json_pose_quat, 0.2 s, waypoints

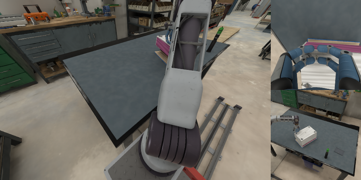R 709 -563 173, -3 6 -100, 94 -35 -5, 6, tips 18 -11 131, 18 11 131, -18 11 131, -18 -10 131. Base. Camera 311 138 439, 53 -45 -72, -65 -76 0
{"arm": {"position": [0.709, -0.563, 0.173], "rotation": [0.033, -0.821, -0.570, -0.002], "gripper": 0.006, "thumb": [0.018, -0.011, 0.131], "index": [0.018, 0.011, 0.131], "middle": [-0.018, 0.011, 0.131], "ring": [-0.018, -0.010, 0.131]}, "base": [0.000, 0.000, 0.000]}

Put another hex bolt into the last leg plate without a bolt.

{"arm": {"position": [0.708, -0.564, 0.168], "thumb": [0.018, -0.010, 0.131], "middle": [-0.018, 0.010, 0.130]}}
